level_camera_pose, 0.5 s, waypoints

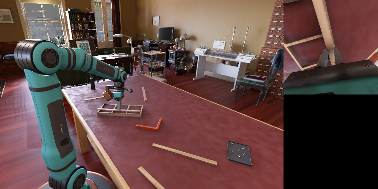R -158 529 1022, -3 98 -19, -11 -19 -97, 20. Base. Camera 578, 0 38 92, 100 0 0
R461632505497598481489481403020 B500500500

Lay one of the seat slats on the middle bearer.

R461634506497598481489481402017
